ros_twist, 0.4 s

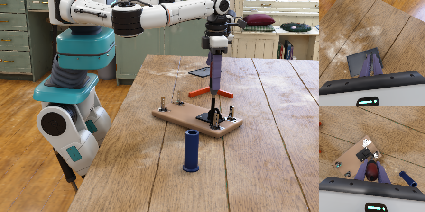R 539 -281 172, 3 0 -100, 17 -99 0, 33. L 537 446 46, -28 32 -91, 75 66 0, 9. Base. Camera 485 -1640 619, -9 93 -36, 100 10 1

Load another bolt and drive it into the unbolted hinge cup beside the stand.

right_twist: {linear: {x: 0.000, y: 0.000, z: 0.000}, angular: {x: 0.00, y: 0.00, z: 0.00}}
right_gripper: {position: 0.000}
left_twist: {linear: {x: 0.000, y: 0.000, z: 0.000}, angular: {x: 0.00, y: 0.00, z: 0.00}}
left_gripper: {position: 0.010}
cmd_vel: {linear: {x: 0.000, y: 0.000}, angular: {z: 0.000}}
